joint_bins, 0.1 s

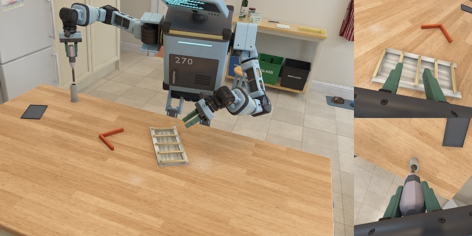R joints 106 127 -75 109 97 -98 -45, 159 -655 1041, 0 0 -100, 47 -88 0, 33. L joints 53 24 -36 110 61 -70 158, 496 22 916, 27 -74 -62, -94 -34 0, 40. Torso joints 441. Base. Camera 1815 101 1665, -87 -8 -48, -14 99 8

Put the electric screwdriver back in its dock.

128 128 127 128 128 129 127 1 128 128 128 128 128 128 128 93 128 128 128 128
